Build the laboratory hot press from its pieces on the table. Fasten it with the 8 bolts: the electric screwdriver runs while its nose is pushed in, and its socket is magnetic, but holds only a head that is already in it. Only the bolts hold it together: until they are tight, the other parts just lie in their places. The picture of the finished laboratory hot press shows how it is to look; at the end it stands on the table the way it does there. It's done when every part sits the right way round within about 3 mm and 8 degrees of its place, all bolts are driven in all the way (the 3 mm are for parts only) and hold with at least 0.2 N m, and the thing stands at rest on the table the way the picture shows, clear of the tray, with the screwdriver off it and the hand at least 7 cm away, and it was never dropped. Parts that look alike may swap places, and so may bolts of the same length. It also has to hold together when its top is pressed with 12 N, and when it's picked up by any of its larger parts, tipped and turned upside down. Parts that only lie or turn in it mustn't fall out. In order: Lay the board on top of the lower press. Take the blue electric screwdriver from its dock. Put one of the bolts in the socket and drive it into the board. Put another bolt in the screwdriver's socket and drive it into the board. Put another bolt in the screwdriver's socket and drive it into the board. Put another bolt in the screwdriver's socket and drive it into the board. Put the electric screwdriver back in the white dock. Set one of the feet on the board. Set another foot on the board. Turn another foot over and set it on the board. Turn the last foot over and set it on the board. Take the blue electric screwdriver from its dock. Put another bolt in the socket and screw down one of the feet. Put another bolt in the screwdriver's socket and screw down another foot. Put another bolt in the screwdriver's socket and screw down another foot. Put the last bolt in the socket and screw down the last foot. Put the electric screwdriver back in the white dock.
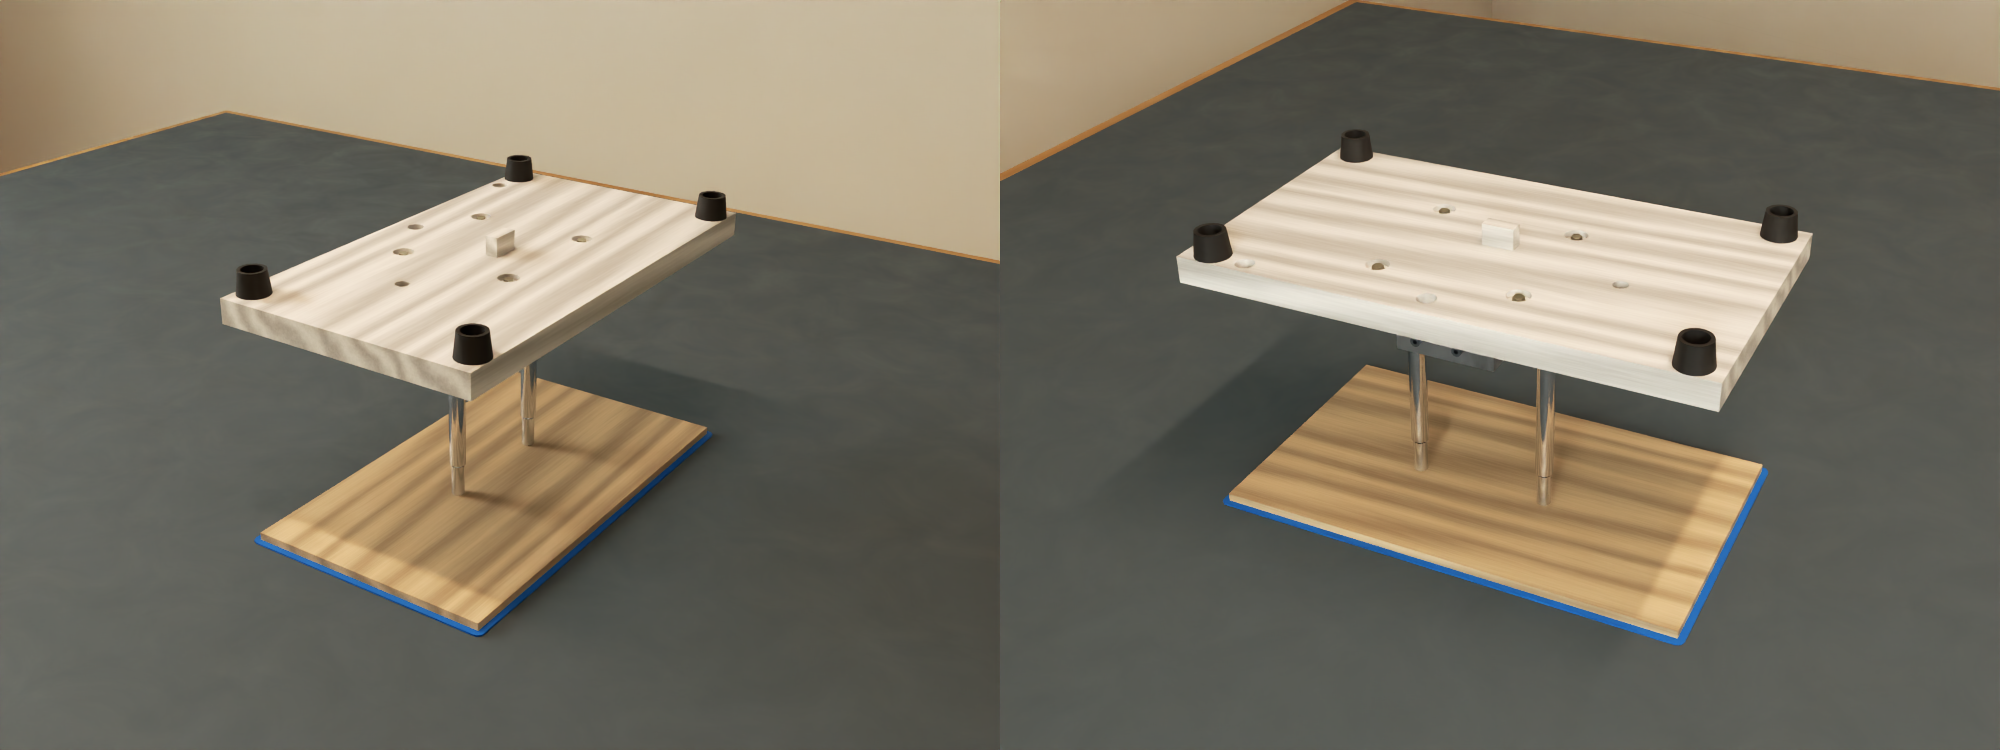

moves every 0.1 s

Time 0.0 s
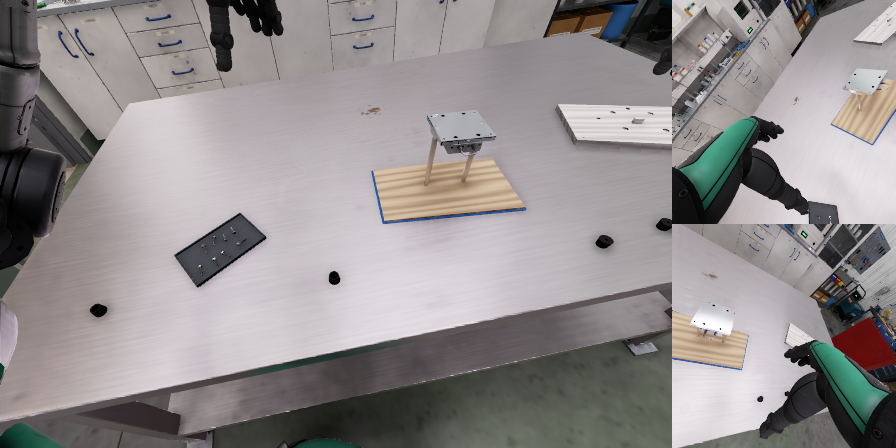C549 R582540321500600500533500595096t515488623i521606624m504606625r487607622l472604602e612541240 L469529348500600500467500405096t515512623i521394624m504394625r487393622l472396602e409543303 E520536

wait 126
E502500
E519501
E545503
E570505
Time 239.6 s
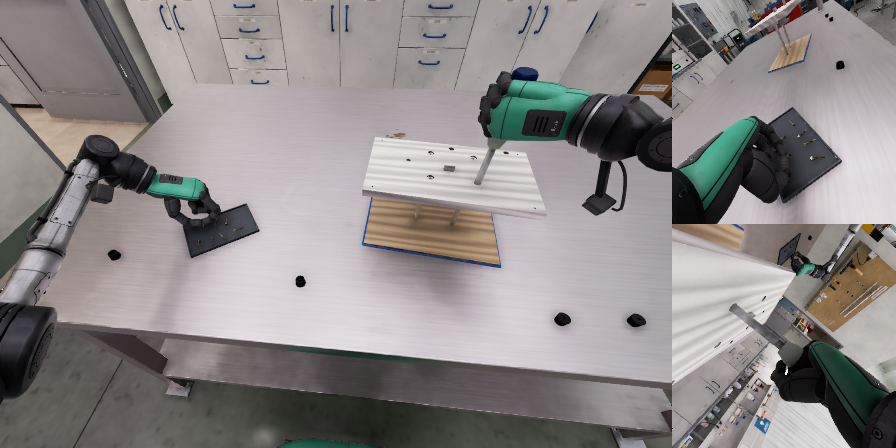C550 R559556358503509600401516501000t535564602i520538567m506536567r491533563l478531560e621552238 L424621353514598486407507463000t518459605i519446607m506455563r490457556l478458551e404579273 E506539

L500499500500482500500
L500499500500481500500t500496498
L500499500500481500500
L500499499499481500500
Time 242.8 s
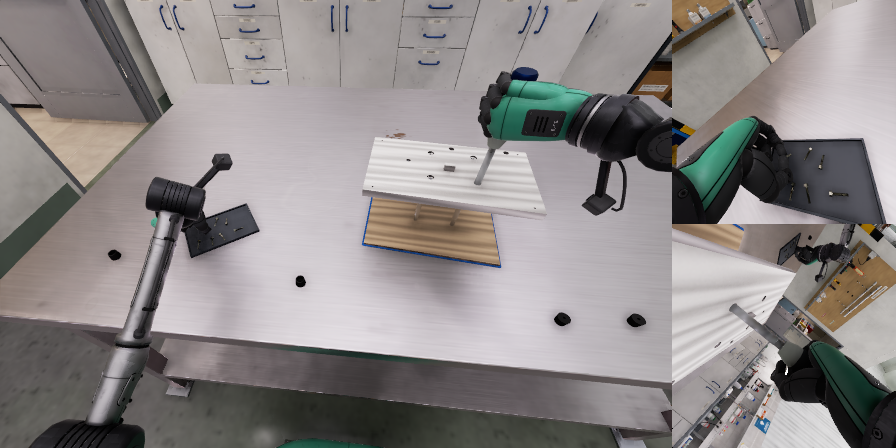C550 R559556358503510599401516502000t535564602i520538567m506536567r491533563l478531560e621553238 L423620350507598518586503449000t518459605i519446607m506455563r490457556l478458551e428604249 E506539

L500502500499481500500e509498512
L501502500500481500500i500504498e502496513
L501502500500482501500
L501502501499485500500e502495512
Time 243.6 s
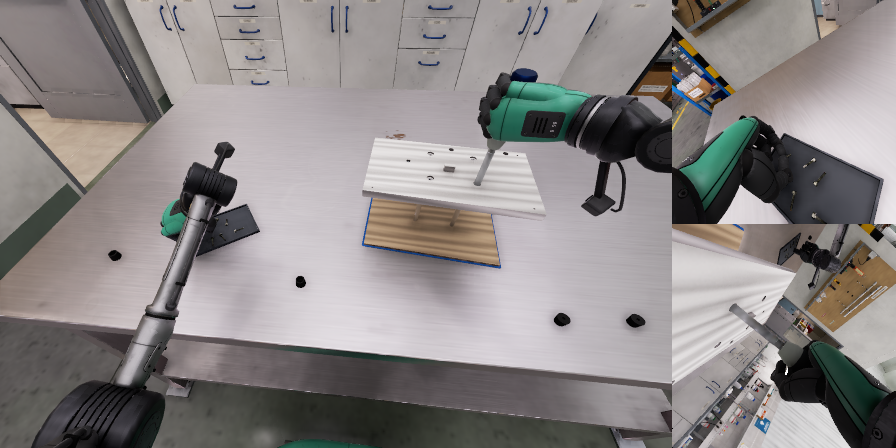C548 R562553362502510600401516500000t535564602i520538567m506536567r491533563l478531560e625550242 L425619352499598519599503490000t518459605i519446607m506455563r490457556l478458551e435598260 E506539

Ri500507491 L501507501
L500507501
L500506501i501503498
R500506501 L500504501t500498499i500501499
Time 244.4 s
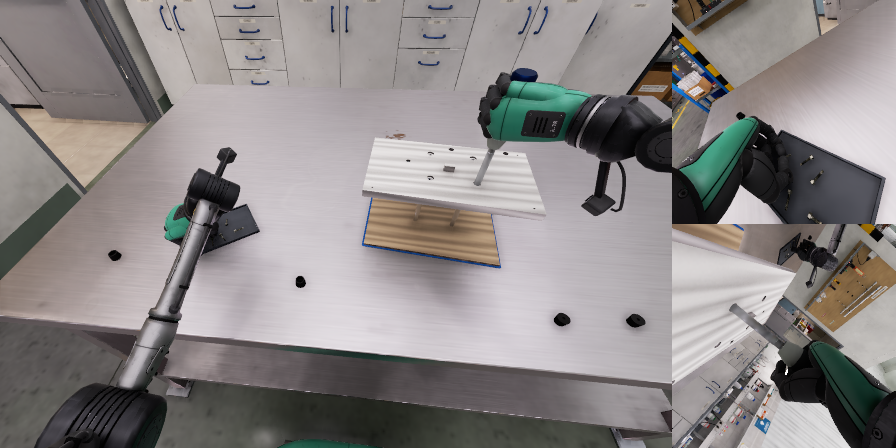C549 R559556359503510599401516501000t535564602i520538567m506536567r491533563l478531560e621553238 L422625350499598519599503489000t518460605i519445607m506455563r490457556l478458551e431602257 E506539

Lt500503500i500497500
Lt500505500i499496500
hold
hold
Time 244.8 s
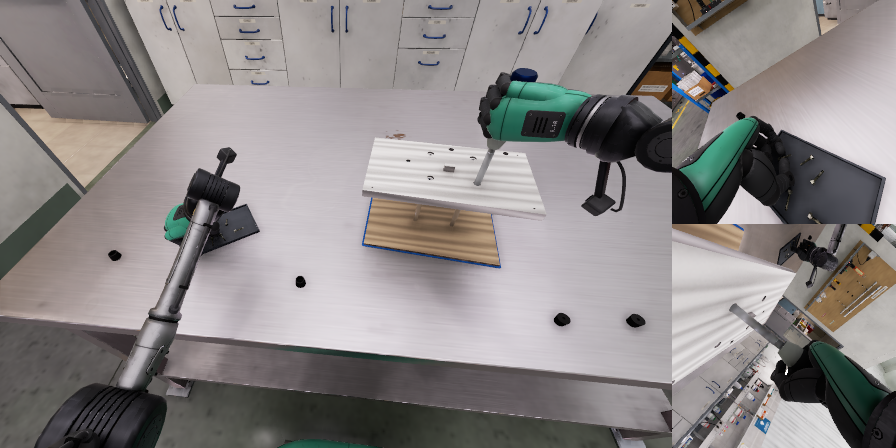C548 R562553362502510600401516500000t535564602i520538567m506536567r491533563l478531560e625550242 L425622352499598519599503490001t518464605i518442607m506455563r490457556l478458551e435599259 E506539

Ri501506491
hold
hold
Rl500511487
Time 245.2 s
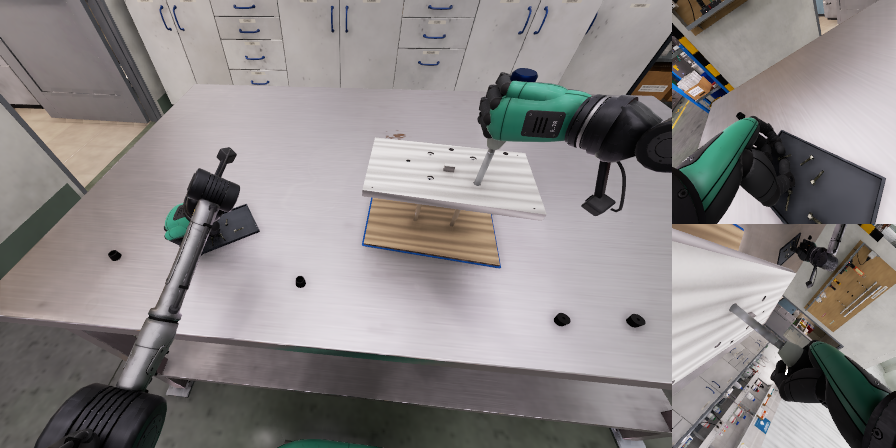C548 R562553362502510600401516500000t535564602i520538567m506536567r491533563l478531560e625550242 L425622352499598519599503490002t518465605i518441607m506455563r490457556l478458551e435599259 E506539

Rm499508494r498511491
hold
hold
Rm500508493
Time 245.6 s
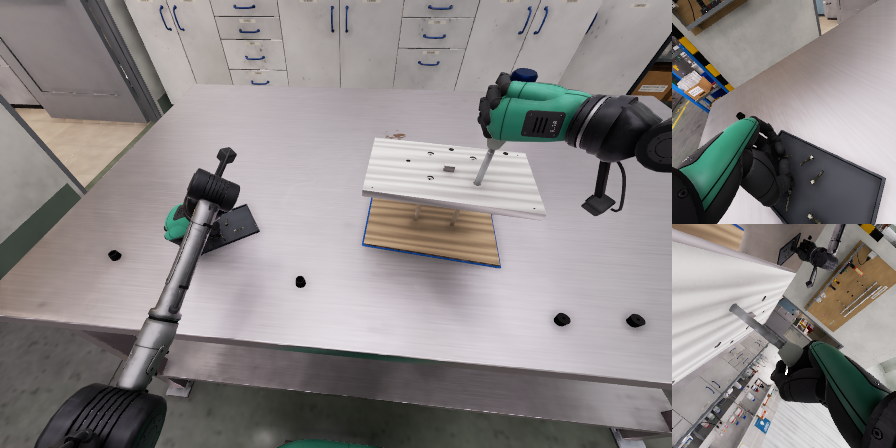C548 R562553362502510600401516500000t535564602i520538567m505537568r490533563l478531560e625550242 L425622352499598519599503490002t518465605i518441607m506455563r490457556l478458551e435599259 E506539

hold
hold
hold
Rr499511491
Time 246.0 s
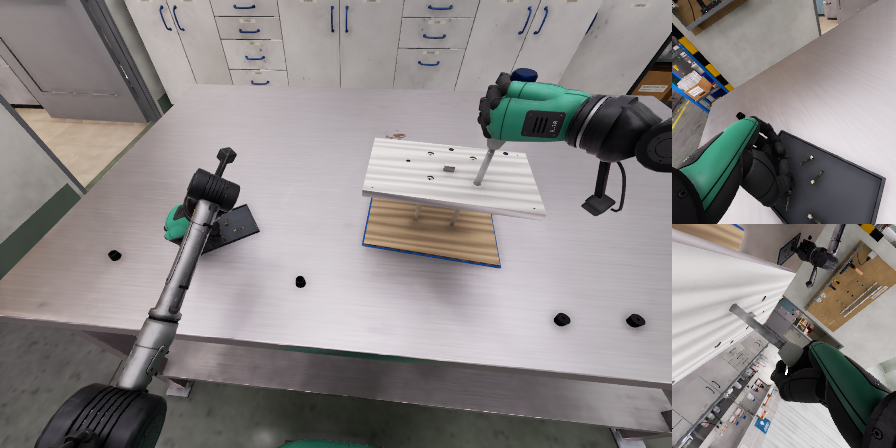C548 R562553362502510600401516500000t535564602i520538567m505537568r490533563l478531560e625550242 L425622352499598519599503490002t518465605i518441607m506455563r490457556l478458551e435599259 E506539

hold
hold
Rm500508493 L500499501
L501494501500504500500
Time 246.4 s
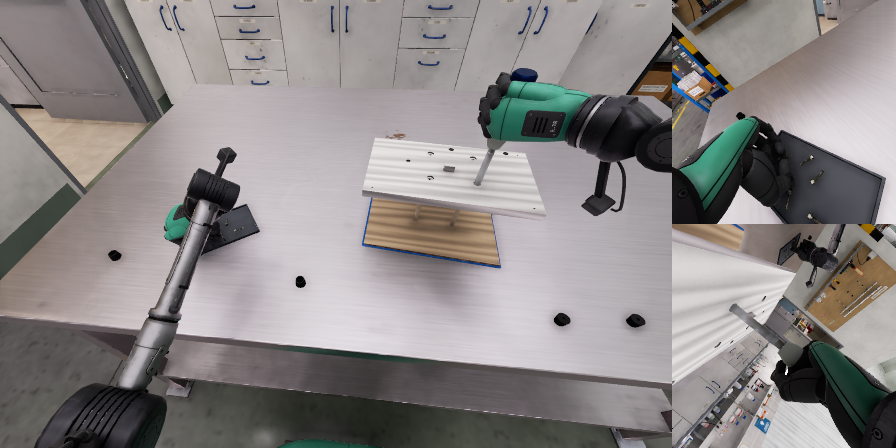C548 R562553362502510600401516500000t535564602i520538567m505537568r491533563l478531560e625550242 L425622352499598519599503490002t518465605i518441607m506455563r490457556l478458551e435599259 E506539

L500491500500509500500i500499500m500501503r500501502l500501502
L500493500500514500500t500501501i500499501m500501506r500501504l500501503e485500492
L500496501500517500500i500499501m500500506r500503505l501502506
L499498501500519500500t500501501m500500506r500501506l500501504
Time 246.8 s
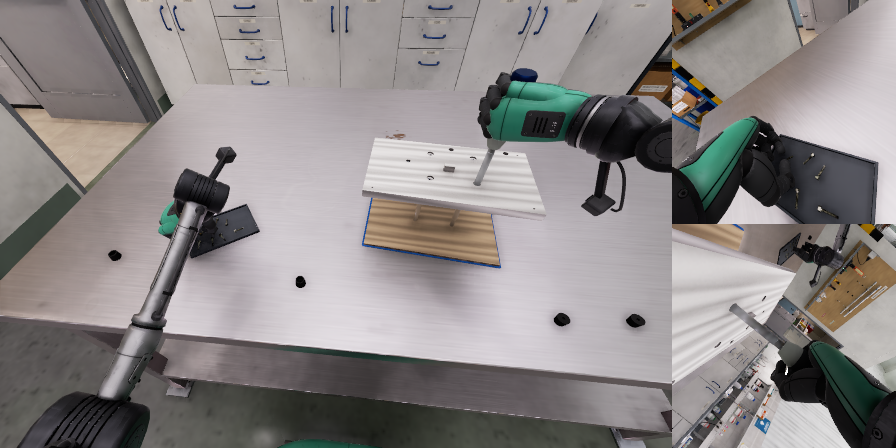C548 R562553362502510600401516500000t535564602i520538567m505537567r491533563l478531560e625550242 L425619352502598519596503472002t518466606i518440608m506456568r490459560l478460554e430599256 E506539

L499498501500519500500i500499500m500500505l500500503
Rl499510488 L500498501500519500500m500501504r500499503l500500502
L500497502500519500500m500500502r500500502
L499498502500519500500m500500502l500500501
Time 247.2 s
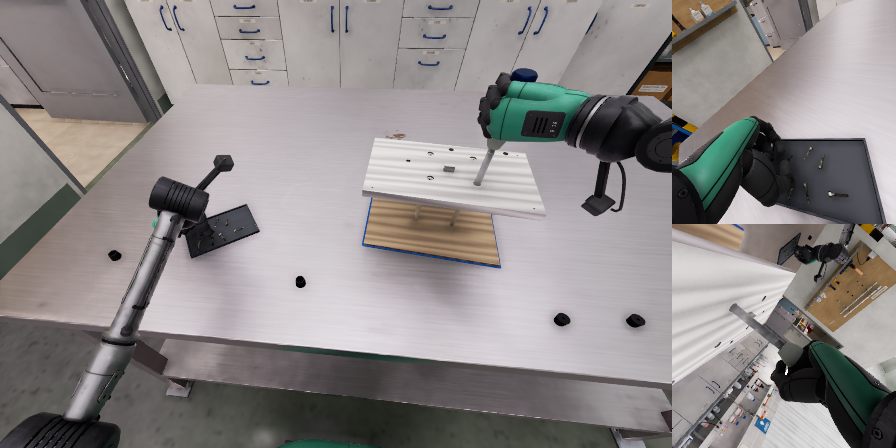C548 R562553362502510600401516500000t535564602i520538567m505537567r491533563l478531560e625550242 L425618352507598517584503446003t518466606i518439608m506457573r490459565l478460558e423598251 E506539

L499498501500518499500r500501501l500500501
L499498501500518499500
L500498502500519500500r500500501l501501501
L500498502500519500500
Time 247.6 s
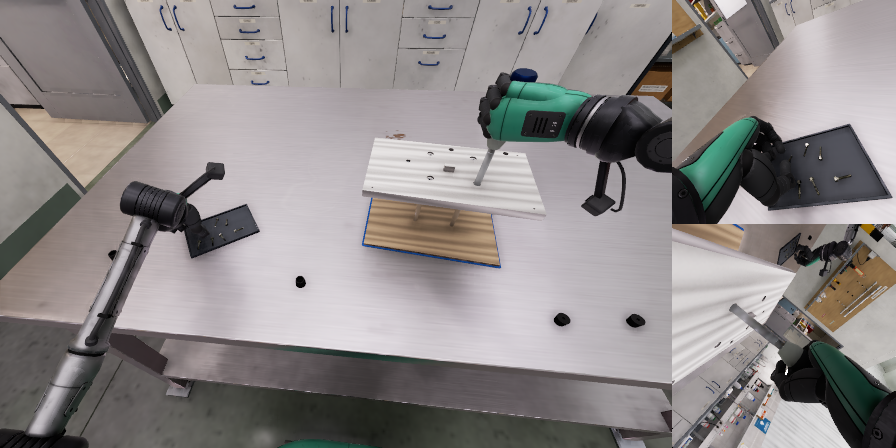C548 R562553362502510600401516500000t535564602i520538567m505537567r491533563l478531560e625550242 L425617353512598514566503425003t518466606i518439608m506457574r490460566l478460559e417597248 E506539

L500498502500519500500
L499498502500519500500
L499498502500518500500e481491497
L500498501500518499500
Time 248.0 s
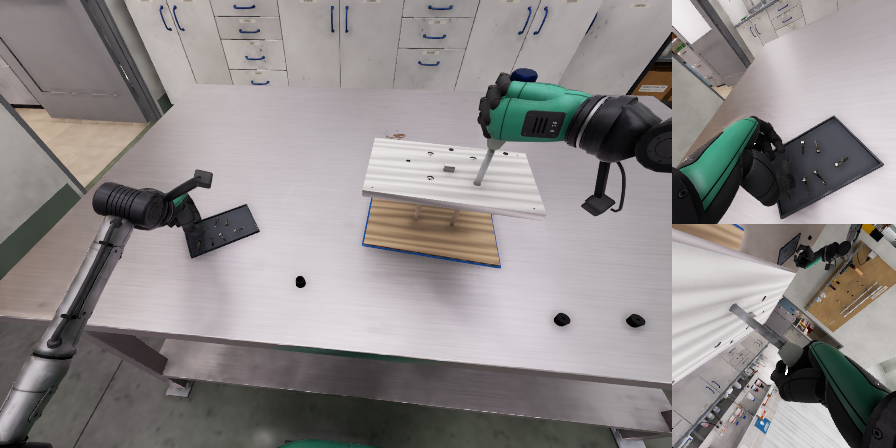C548 R562553362502510600401516500000t535564602i520538567m505537567r491533563l478531560e625550242 L425617353515598510543503410003t518466606i518439608m506457574r490460566l479461560e410594246 E506539

Rm500508492r499510491l500510487 L500497501500519499500
L499497502500519500500
L500498502500519500500
L500498503500519500500
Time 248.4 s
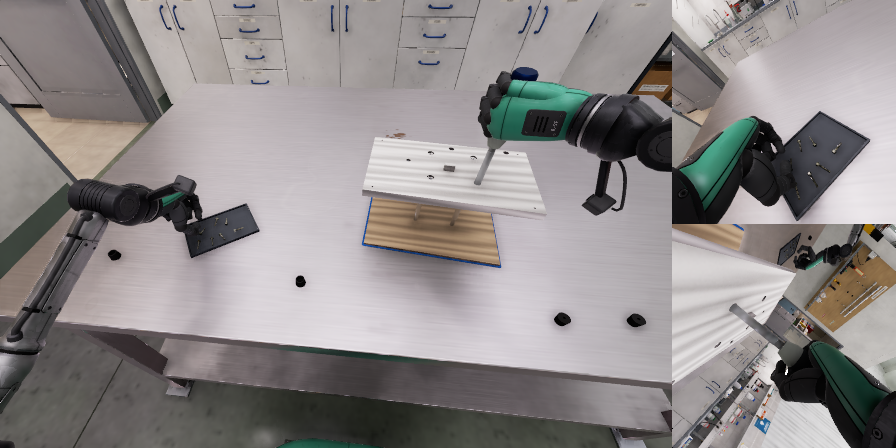C550 R559556358503510600401516501000t535564602i520538567m505536567r491533563l478531560e621553238 L422618351517598505515503401003t518466606i518439608m506457574r490460566l479461560e400592244 E506539

L499498503500519500500
Ri500506490 L500497502500518499500
L500497502500518499500
L500497503500519500500
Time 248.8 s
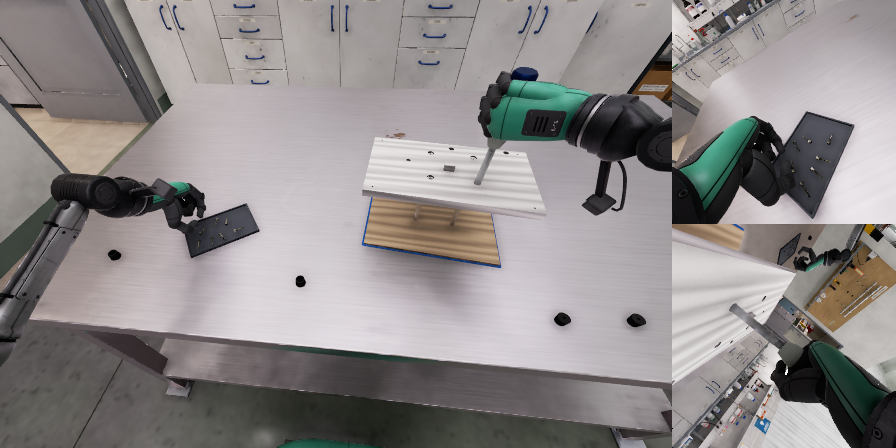C550 R559556358503510600401516501000t535564602i520538567m505536567r491533563l478531560e621553238 L422617352518598500487503401003t518466606i518439608m506457574r490460566l479461560e396588247 E506539

L500498502500519500500
Rm500508493 L500498502500519500500
L500499502500519500500
L500498502500518500500
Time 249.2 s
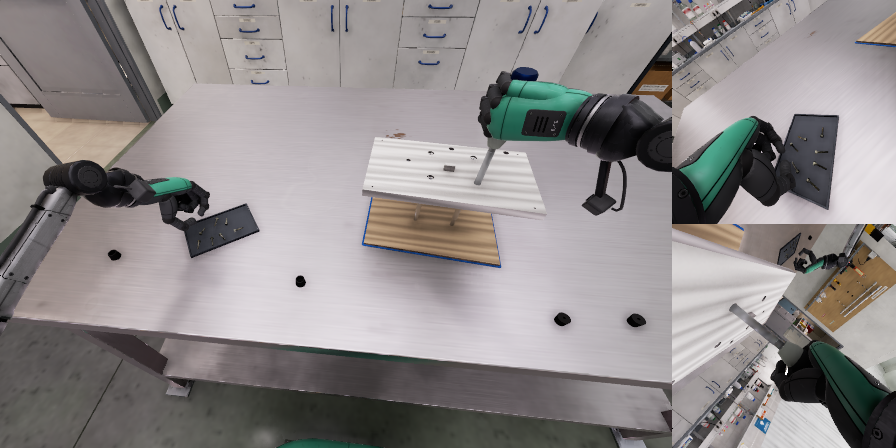C550 R559556358503509600401516502000t535564602i520538567m506536567r491533563l478531560e621553238 L422616352517598495460503408003t518466606i518439608m506457574r490460566l479461560e394584252 E506539

L500498501500518500500
L501498502500519500500
L501499502499519500500
L501500502499519500500
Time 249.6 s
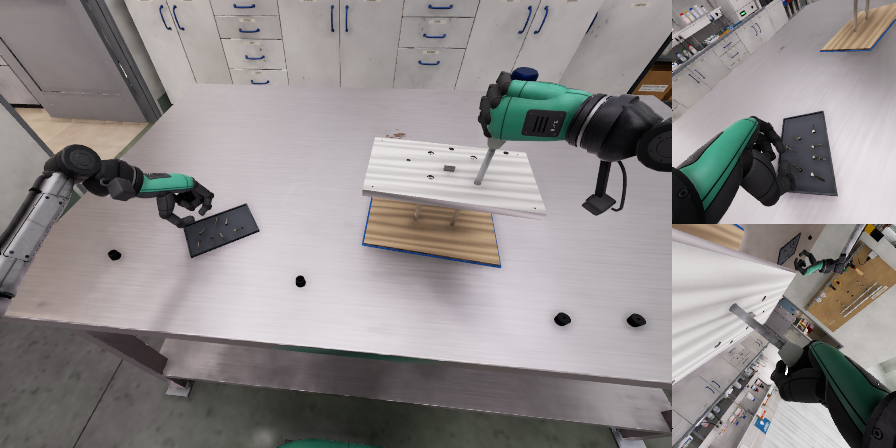C550 R559556358503509600401516502000t535564602i520538567m506536567r491533563l478531560e621553238 L423615353515598490436502423003t518466606i518439608m506457574r490460566l479461560e394582258 E506539

L501500502500519500500
L501499502500519500500
L500499502500518500500
L501500502500518500500
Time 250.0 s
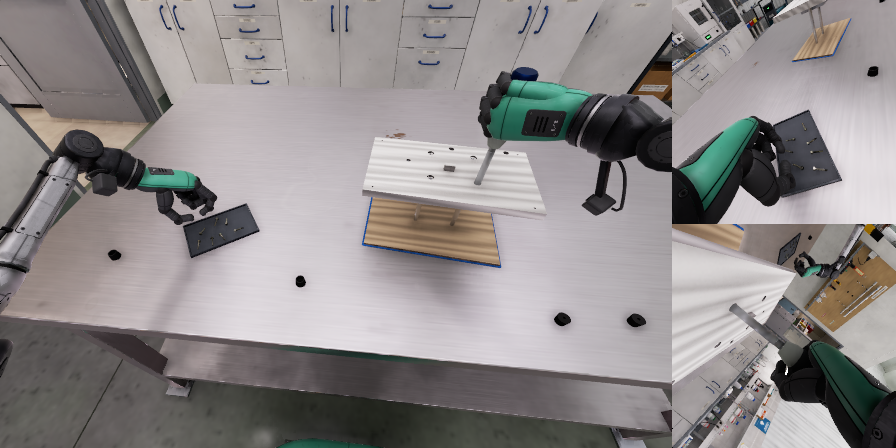C550 R559556358503510599401516502000t535564602i520538567m506536567r491533563l478531560e621553238 L423615353512598487418502443003t518466606i518439608m506457574r490460566l479461560e397579266 E506539

L501501501500519500500
L501500501500519500500
L500500501499518500500
L501501502499516500500
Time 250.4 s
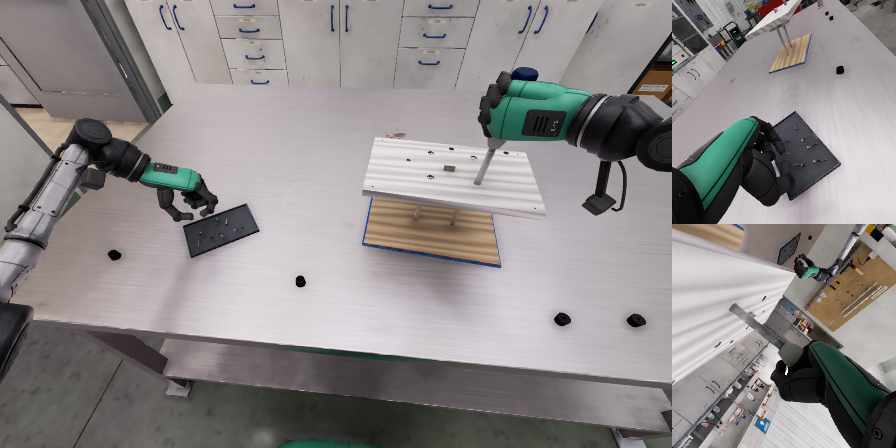C550 R559556358503510599401516502000t535564602i520538567m506536567r491533563l478531560e621553238 L423615353508598484405503468003t518466606i518439608m506457574r490460566l479461560e401575274 E506539

Ri501507491 L501502502500513500500
L500504501500509501500
L500505500500505501500
Rr500510490 L500504500
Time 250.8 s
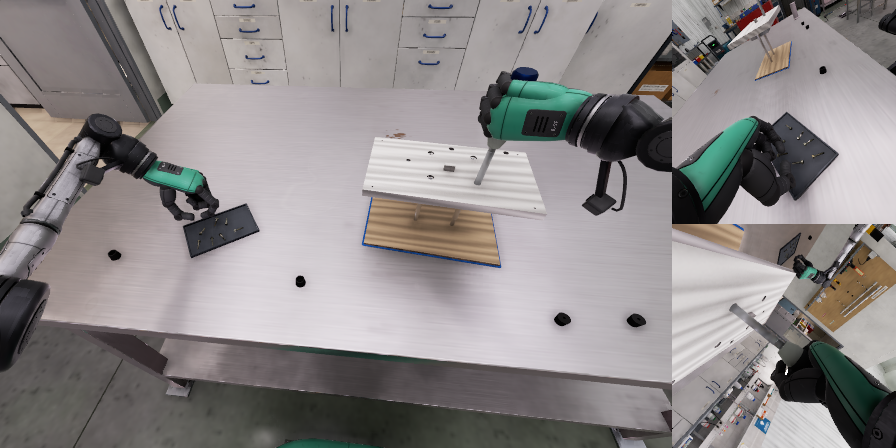C550 R559556358503510599401516502000t535564602i520538567m506536567r491533563l478531560e621553238 L423616353505598483402502482003t518466606i518439608m506457574r490460566l479461560e404572279 E506539

hold
hold
hold
hold
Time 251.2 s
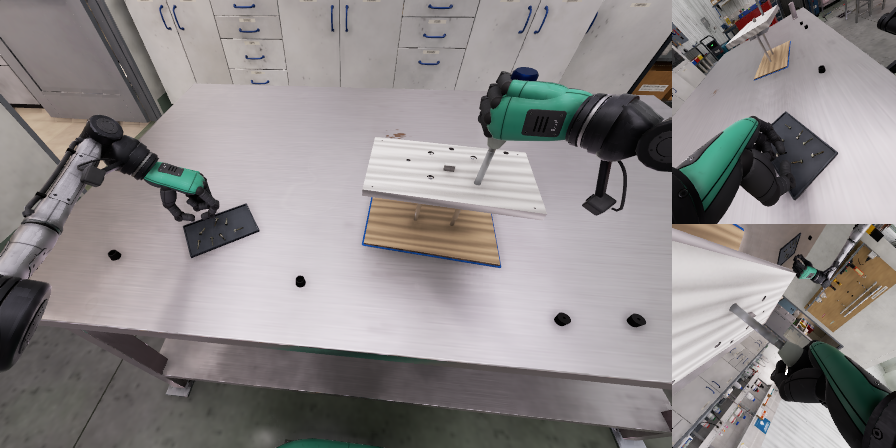C550 R559556358503510599401516501000t535564602i520538567m506536567r491533563l478531560e621553238 L423617353505598483402502482003t518466606i518439608m506457574r490460566l479461560e404572279 E506539

Rr499511491
hold
Rl499510488
hold
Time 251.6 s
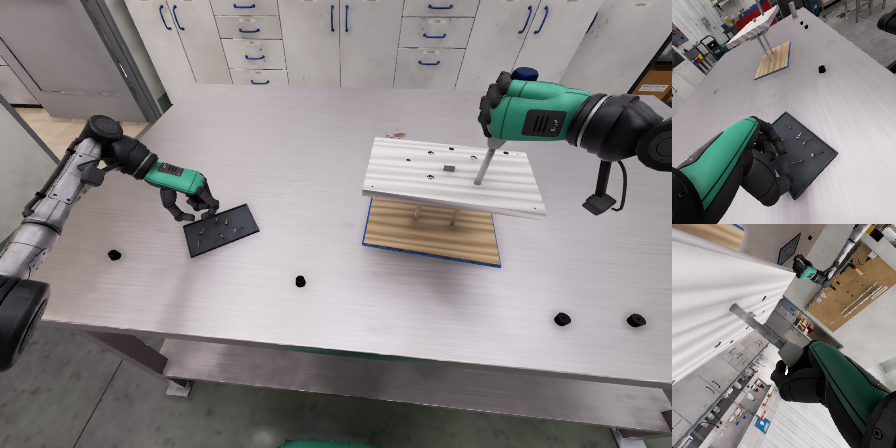C550 R559556358503510599401516501000t535564602i520538567m506536567r491533563l478531560e621553238 L423617353505598483402502482003t518466606i518439608m506457574r490460566l479461560e404572279 E506539

Ri500507491r498510491
hold
hold
hold
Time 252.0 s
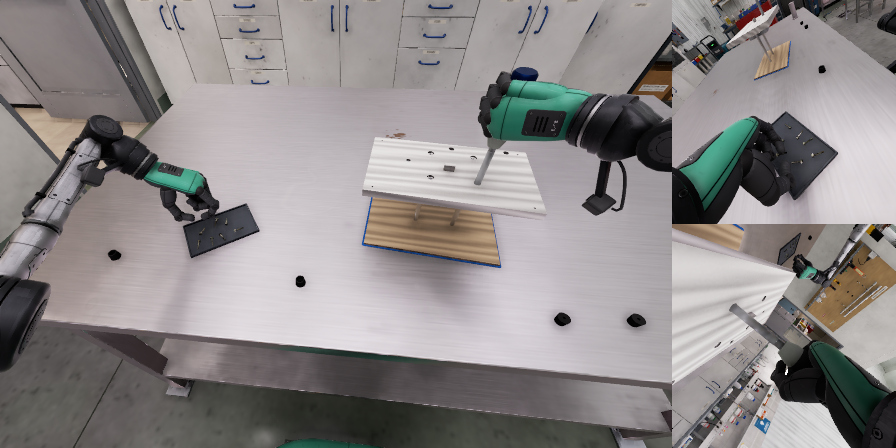C550 R559556358503510599401516501000t535564602i520538567m506536567r491533563l478531560e621553238 L423617353505598483402502482003t518466606i518439608m506457574r490460566l479461560e404572279 E506539

hold
hold
hold
hold
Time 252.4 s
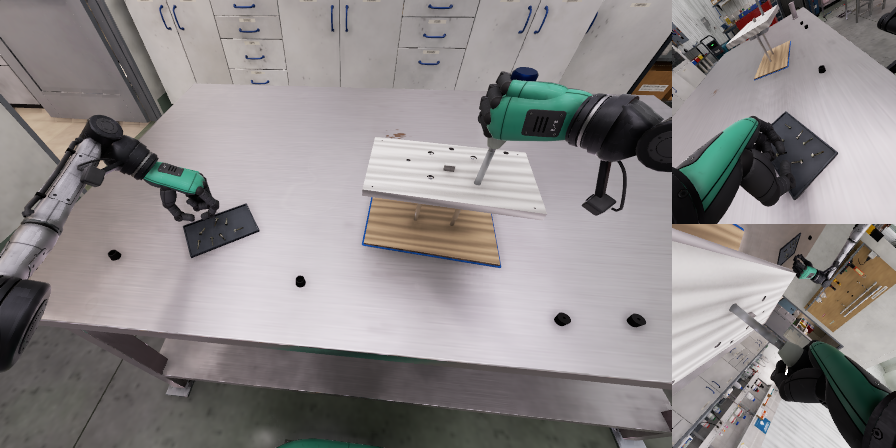C550 R559556358503510599401516502000t535564602i520538567m506536567r491533563l478531560e621553238 L423617353505598483402502482003t518466606i518439608m506457574r490460566l479461560e404572279 E506539

Rr499511491
hold
hold
hold
hold
Rl500511487
hold
hold
hold
Ri501506490
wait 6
Rm499508494
hold
hold
Rm500508493
hold
hold
hold
hold
hold
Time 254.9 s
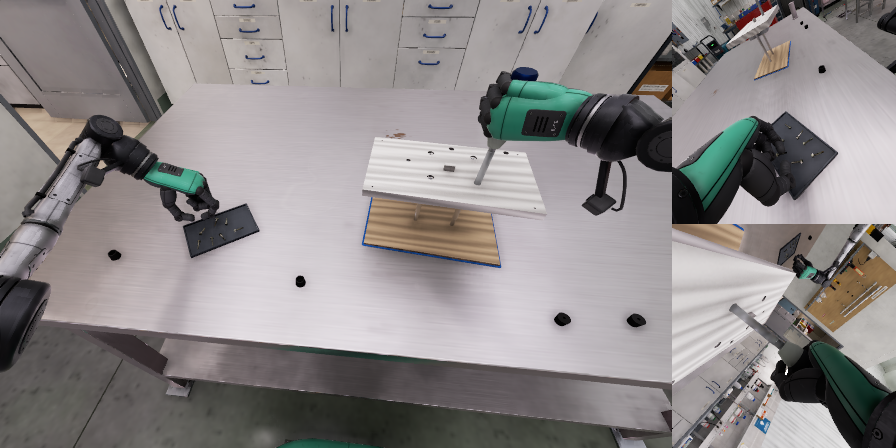C550 R559556358503510599401516502000t535564602i520538567m505537567r491533563l478531560e621553238 L423617353505598483402502482003t518466606i518439608m506457574r490460566l479461560e404572279 E506539

L501502501500501500500
Rl499510488 L501508500500502500500
Ri500507491m500508493 L500513499500503500500
L500513499499504500500
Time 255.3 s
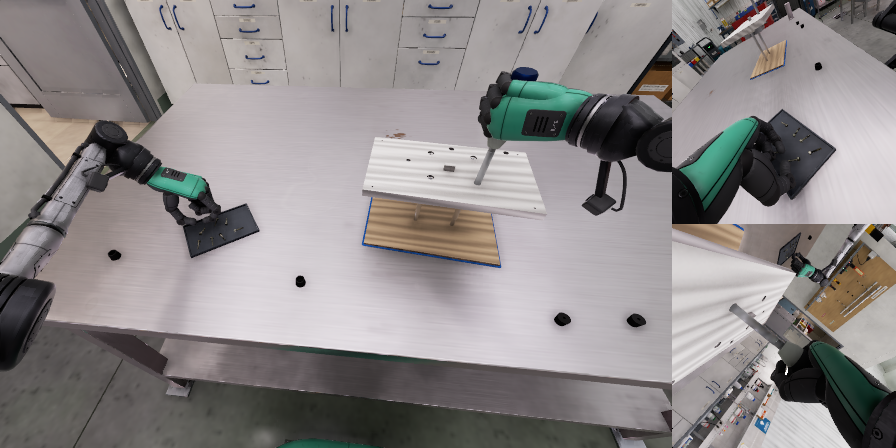C550 R559556358503510599401516502000t535564602i520538567m505537567r491533563l478531560e621553238 L423620352505598483401502485003t518466606i518439608m506457574r490460566l479461560e405572279 E506539

L500511499
L501508500500503500500
L500507500
L500505501500502500500
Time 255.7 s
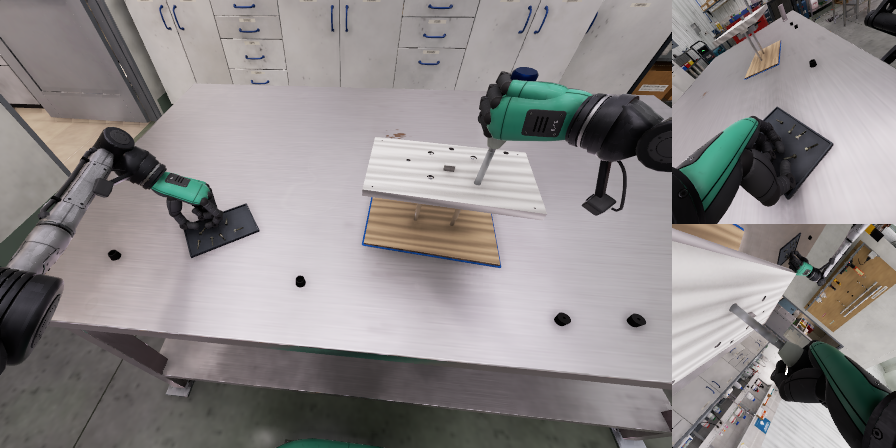C550 R559556358503510599401516502000t535564602i520538567m505537567r491533563l478531560e621553238 L423624352504598482401502489003t518466606i518439608m506457574r490460566l479461560e406572281 E506539

L500505501
hold
Rl500510487
Ri501506491
hold
hold
L500501500
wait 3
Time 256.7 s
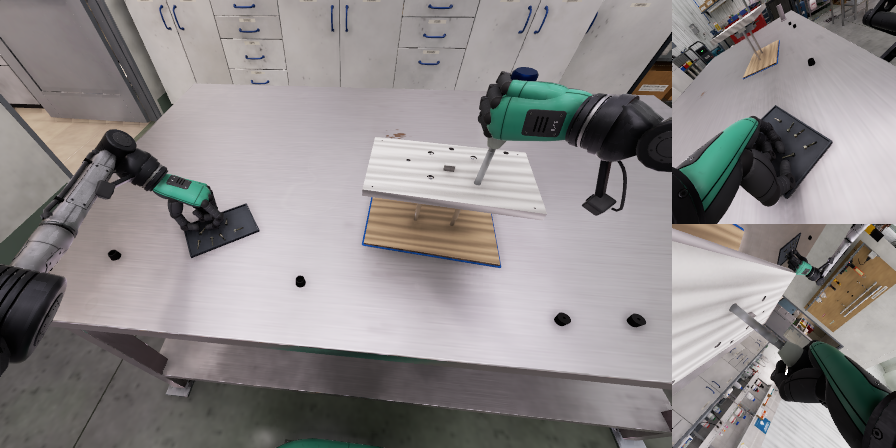C550 R559556358503510599401516501000t535564602i520538567m505537567r491533563l478531560e621553238 L423625352504598482401502490003t518466606i518439608m506457574r490460566l479461560e407572281 E506539

L500501501
L500502501t500501500
L501503501
Lt499501501
L500502500i500501500
R500507501 Lt500499501
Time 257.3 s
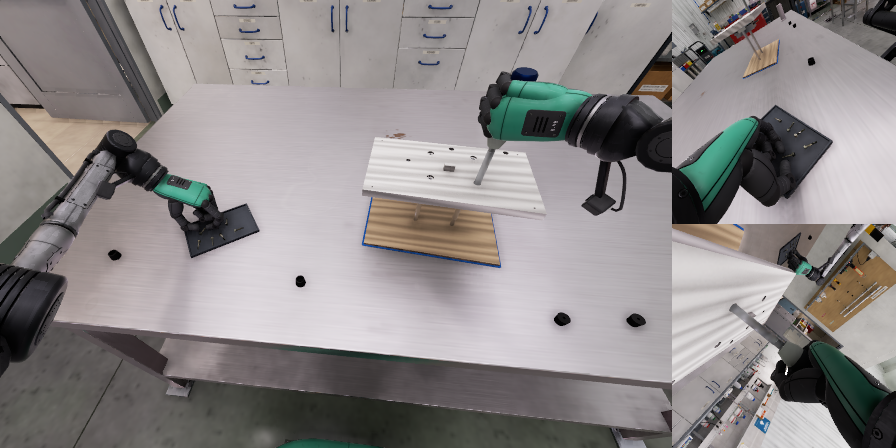C548 R562553362502509600401516500000t535564602i520538567m505537567r491533563l478531560e625550242 L425622354504598482401502489003t518466606i518440608m506457574r490460566l479461560e411569283 E506539

Lt500497499i500504498m500500498r500500498l500500498
Lt500495498i500505497m500500497r500500497
Lt500496499i500504499m500500497r500500497l501500497
Li500502500m500500497r500500497
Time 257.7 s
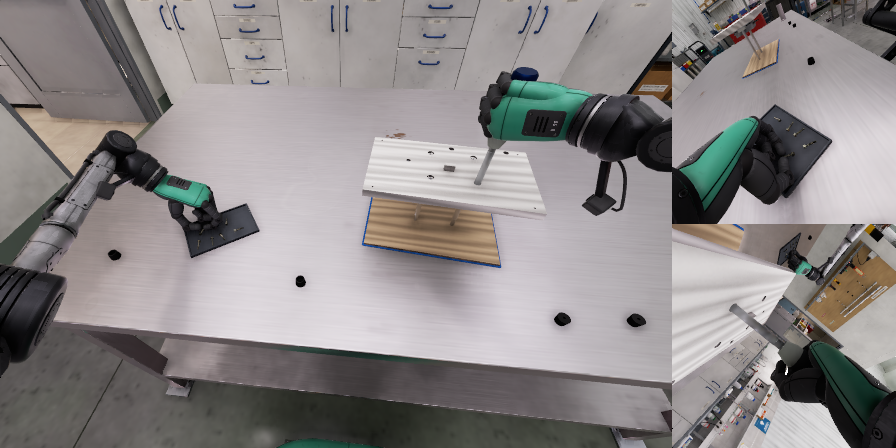C550 R559556358503510599401516502000t535564602i520538567m505537567r491533563l478531560e621553238 L423625352504598482401502490000t518462604i519444606m506457571r490460563l479461557e407572281 E506539

L501501501t500498500i500502500m500500497r500500497l501500498
Ri500506490 Lt500498500i500502499m500500497r500500497l500500498
Rm501508492 Lt500498500i500502500m500500497r500500497l500500498
L500502500m500500497r500500497l500500498
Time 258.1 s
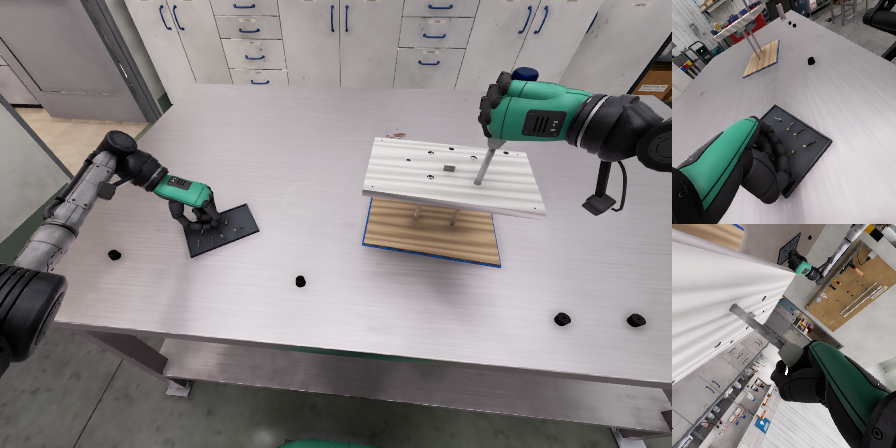C550 R559556358503509600401516502000t535564602i520538567m506536567r491533563l478531560e621553238 L423625352504598482401502490000t518460604i519446606m506457567r490460560l479461554e407572281 E506539

Lt500501501i500499501m500500497r500499498l500499498
Lm500499499r500498500l500499500
Rm500508493 Lm500499502r500499502l500499502
Lt500499500i500501500
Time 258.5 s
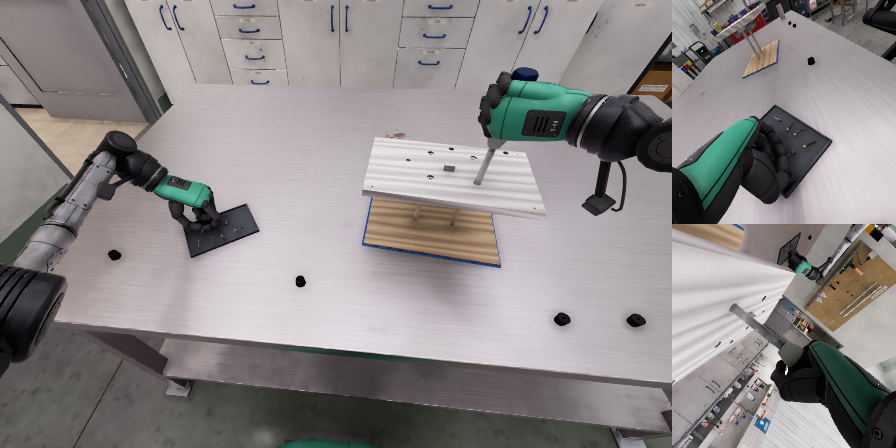C550 R559556358503509600401516502000t535564602i520538567m506536567r491533563l478531560e621553238 L423625352504598482401502490000t518460604i519446606m506456566r490459559l479460554e407572281 E506539

Lt500498500i500503500m500499500r499499499l500499499
Rm499508493 Lm500500498
Lt500497499i500503499m500500497r500499497l500499498
Ll500500498
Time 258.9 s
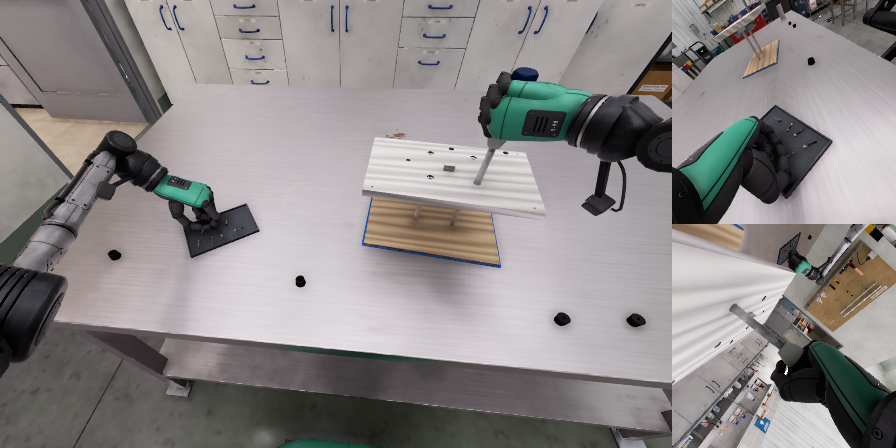C548 R562553362502509600401516500000t535564602i520538567m505536567r491533563l478531560e625550242 L425622354504598482401502489000t518460604i519447606m506456564r490458558l478458553e411569283 E506539

L500502501t500496499m500499498r500499498l500500498
hold
hold
Ri501506491
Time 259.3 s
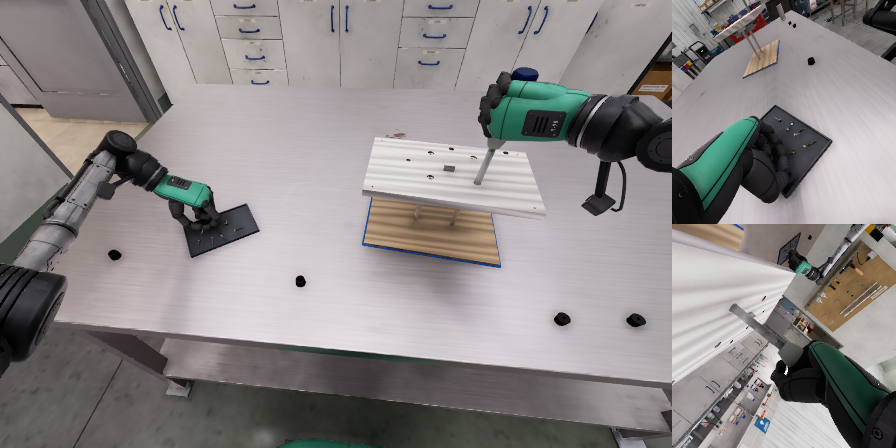C548 R562553362502509600401516500000t535564602i520538567m505536567r491533563l478531560e625550242 L425622354504598482401502489000t518459605i519446607m506455563r490457556l478459551e411569283 E506539

hold
Le511507501
hold
Rm500508493
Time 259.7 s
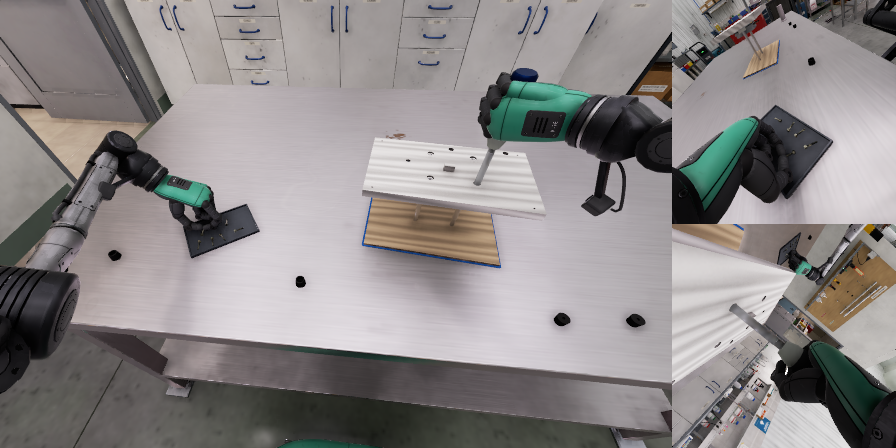C548 R562553362502509600401516500000t535564602i520538567m505536567r491533563l478531560e625550242 L425622354505598482401503489000t518459605i519446607m506455563r490457556l478459551e413571284 E506539

hold
L500502500r500500499
L500500500
L500498500
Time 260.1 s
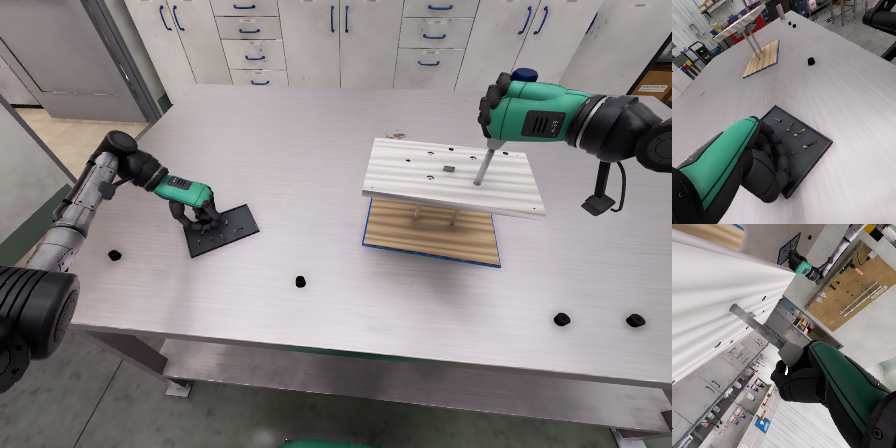C548 R562553362502509600401516500000t535564602i520538567m505536567r491533563l478531560e625550242 L425622354504598482401502489000t518459605i519446607m506455563r490457556l478459551e413571284 E506539

L500496501i501504498
L500495501
hold
hold
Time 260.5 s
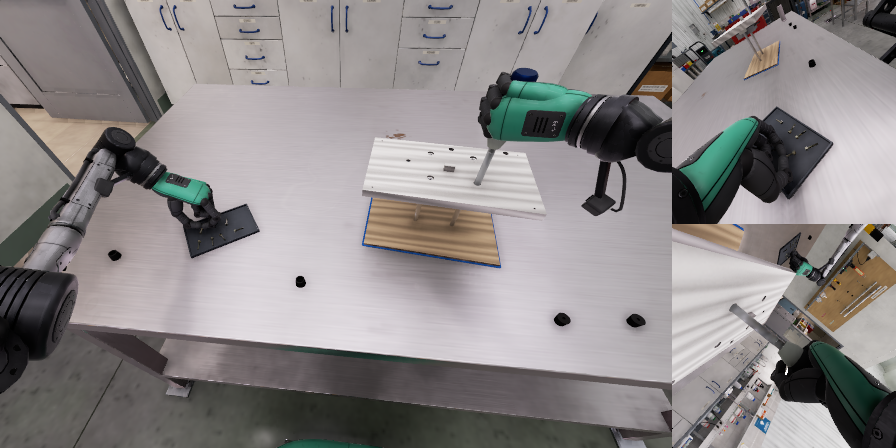C549 R559556359503510599401516502000t535564602i520538567m505536567r491533563l478531560e621553238 L423624352504598482401502490000t518459605i519446607m506455563r490457556l478459551e410574282 E506539

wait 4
Ri500507491
hold
Rr499510490 Lt501496498
hold
hold
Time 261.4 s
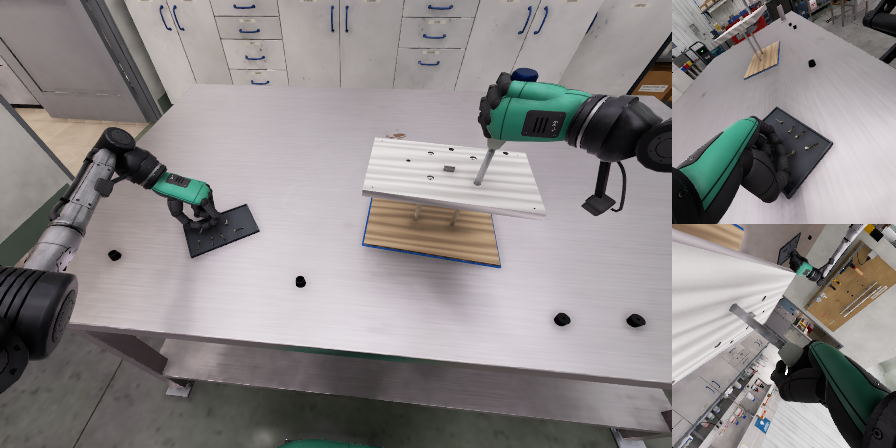C549 R559556359503510599401516502000t535564602i520538567m505536567r491533563l478531560e621553238 L423624352504598482401502490000t518459605i519446607m506455563r490457556l478459551e410574282 E506539

hold
hold
hold
hold
Rr499511491
hold
hold
hold
Ri501506490
hold
hold
Rl500511488
hold
hold
hold
Rm501508493
Rl499510488
Rm500508493
hold
hold
hold
hold
hold
hold
Ri500507491
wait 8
Rm499508493
hold
hold
Ri501506490 L501499501
R500503501500500500500l500510487 L503495501497498499500
R500500501499500500500m500508493 L506490500493495498500
